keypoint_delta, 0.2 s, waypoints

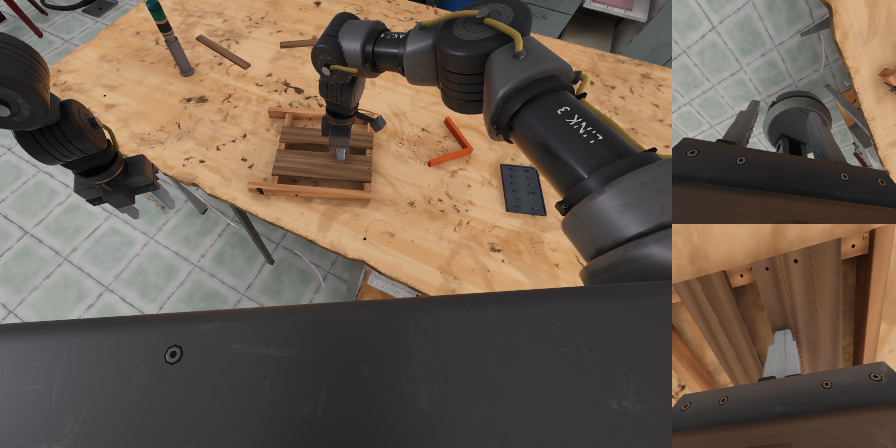R 12 596 491, 0 100 0, -9 0 -100, 0. L -371 507 284, 1 100 0, 95 -1 32, 59. Base. Camera 640, 0 90 44, 100 0 0

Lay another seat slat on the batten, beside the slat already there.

R500502500500499500500499500 L500499500 B500500500
